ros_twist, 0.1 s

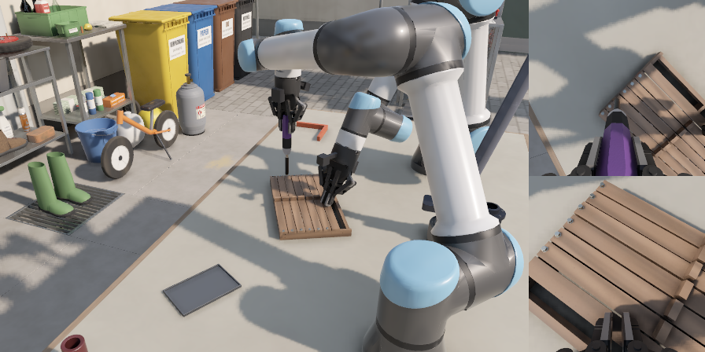R 322 -19 813, 22 38 -90, 87 -49 1, 9. L 490 -139 963, 1 1 -100, -94 34 0, 27. Camera 72 1046 1454, 34 -82 -47, -93 -38 -2

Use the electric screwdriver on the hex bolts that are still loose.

right_twist: {linear: {x: 0.000, y: 0.000, z: 0.000}, angular: {x: 0.00, y: 0.00, z: 0.00}}
right_gripper: {position: 0.009}
left_twist: {linear: {x: 0.002, y: 0.000, z: -0.011}, angular: {x: 0.00, y: 0.00, z: 0.00}}
left_gripper: {position: 0.017}
